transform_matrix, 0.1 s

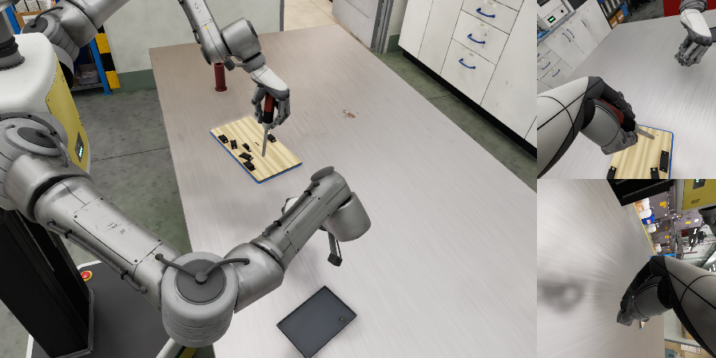R 608 -246 52, 37 50 -78, -81 59 -1, 0, tips 19 45 122, 20 57 123, 7 48 70, -11 45 62. L 603 26 177, -16 -5 -99, -82 56 11, 20, tips 15 -30 134, 26 -65 134, 7 -66 135, -11 -47 60. Base. Camera 327 -848 794, 22 70 -67, 95 -30 0
right matrix: -0.459 -0.807 0.372 0.608 -0.633 0.591 0.500 -0.246 -0.623 -0.006 -0.782 0.052; gripper: 0.000; thumb: 0.019 0.045 0.122; index: 0.020 0.057 0.123; middle: 0.007 0.048 0.070; ring: -0.011 0.045 0.062
left matrix: -0.552 -0.818 -0.161 0.603 -0.824 0.565 -0.049 0.026 0.131 0.106 -0.986 0.177; gripper: 0.020; thumb: 0.015 -0.030 0.134; index: 0.026 -0.065 0.134; middle: 0.007 -0.066 0.135; ring: -0.011 -0.047 0.060
base: 0.000 0.000 0.000

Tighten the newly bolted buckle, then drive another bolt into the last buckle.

right matrix: -0.471 -0.732 0.493 0.613 -0.509 0.682 0.526 -0.215 -0.721 -0.003 -0.693 0.031; thumb: 0.017 0.050 0.120; index: 0.020 0.053 0.122
left matrix: -0.448 -0.856 -0.260 0.632 -0.856 0.494 -0.151 -0.015 0.257 0.155 -0.954 0.189; gripper: 0.004; thumb: 0.007 -0.061 0.122; index: 0.023 -0.052 0.130; middle: 0.006 -0.053 0.129
